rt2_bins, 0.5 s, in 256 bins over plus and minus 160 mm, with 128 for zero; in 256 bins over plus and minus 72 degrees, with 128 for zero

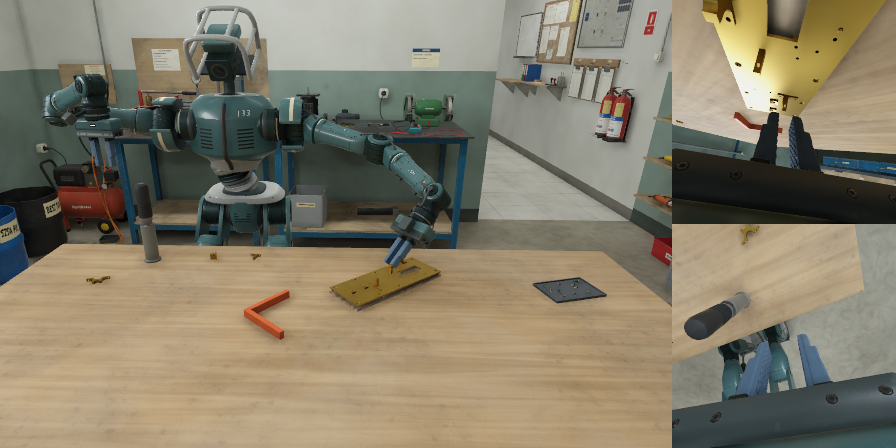R 341 -297 1045, 0 0 -100, -17 -99 0, 32. L 546 510 838, 42 -58 -70, 82 58 1, 14. Base. Camera 1586 373 1347, -93 -1 -37, -1 100 0

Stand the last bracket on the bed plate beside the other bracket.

0 128 128 128 128 128 128 181 124 106 130 138 134 91 223 128 128 128
